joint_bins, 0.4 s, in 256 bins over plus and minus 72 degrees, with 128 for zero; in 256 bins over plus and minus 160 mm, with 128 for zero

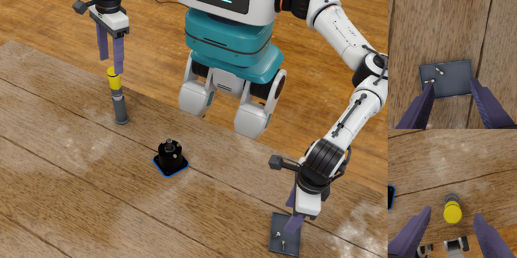R joints 100 45 -79 113 97 -103 91, 424 -188 240, 11 -4 -99, -37 -93 0, 70. L joints 79 53 -79 64 88 -90 118, 538 426 81, -3 -9 -100, -95 -31 6, 60. Torso joints 314. Base. Camera 1085 457 945, -58 -33 -74, -49 87 0

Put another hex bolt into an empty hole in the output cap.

128 128 128 128 128 128 128 140 127 129 126 129 121 131 131 119 128 128 128 128
